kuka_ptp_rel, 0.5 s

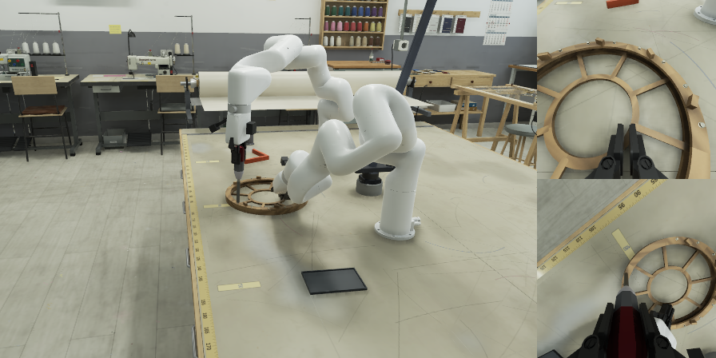R joints 32 32 13 79 -9 70 81, 527 81 200, 2 -1 -100, -56 -83 0, 32. L joints -49 52 55 150 -70 -5 -26, 356 45 34, 0 -71 -70, -100 0 -1, 7. Camera 728 1462 645, -20 -91 -35, -98 21 2

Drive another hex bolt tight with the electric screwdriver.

R: PTP_REL {A1 -0.07, A2 -0.25, A3 0.01, A4 0.68, A5 0.02, A6 -0.44, A7 0.02}
R: GRIP(0.0)
L: GRIP(8.3)
